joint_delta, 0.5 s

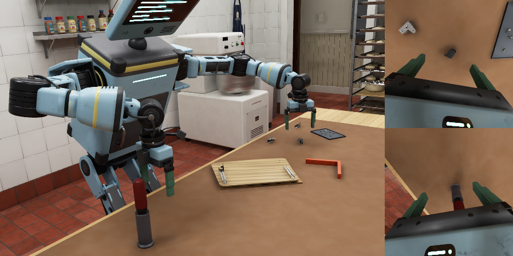R joints 128 56 -112 108 94 -77 -32, 482 -298 912, 0 0 -100, 99 -14 0, 110. L joints 105 73 -93 69 92 -76 -51, 478 615 844, 0 0 -100, 73 69 0, 109. Torso joints 417. Base. Camera 1190 -922 1352, -64 71 -29, 75 65 -6

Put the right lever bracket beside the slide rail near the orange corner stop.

R498499499499499502500500 L492494498490503508294479 T501 B500500500
